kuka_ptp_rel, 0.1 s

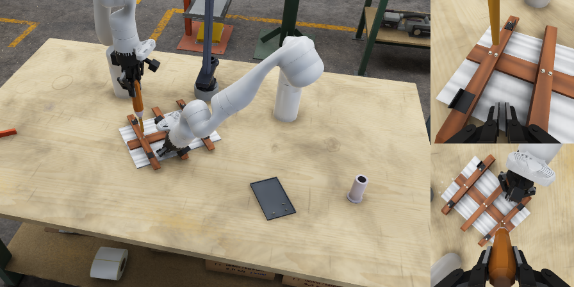R joints 64 5 34 113 -4 63 55, 326 -155 251, 0 1 -100, 99 -12 0, 30. L joints 0 63 -51 101 16 31 75, 369 -56 33, -31 -48 -82, -87 50 4, 8. Camera 1254 307 1014, -69 -15 -71, -21 98 0

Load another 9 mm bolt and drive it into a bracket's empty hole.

R: GRIP(0.0)
L: GRIP(9.0)
